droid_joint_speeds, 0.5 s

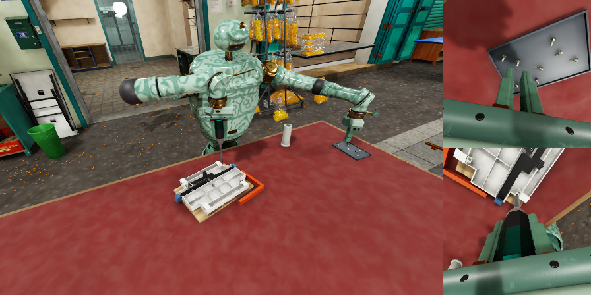R joints 125 50 -94 125 143 -112 -39, 426 -190 199, 0 0 -100, -50 -87 0, 33. L joints 65 62 -45 85 114 -121 -72, 536 460 46, -1 -1 -100, 79 -62 0, 10. Torso joints 199. Base. Camera 1079 -452 598, -77 32 -55, 41 91 -5

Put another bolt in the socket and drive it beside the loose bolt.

[0.00, 0.00, 0.00, 0.00, 0.00, 0.00, 0.00, 1.00, -0.01, 0.01, 0.00, 0.01, -0.01, 0.00, -0.02, 0.91, 0.000, 0.000, 0.000, 0.000]
